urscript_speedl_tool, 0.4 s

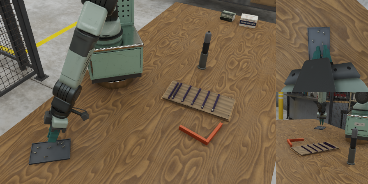R -315 748 620, -38 91 -13, -33 0 94, 12. Camera 809, 1 65 76, 100 -1 0

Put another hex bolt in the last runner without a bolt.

speedl(in_tool([0.035, 0.003, 0.032, 0.00, 0.00, 0.00]), a=5)
rq_move(222)
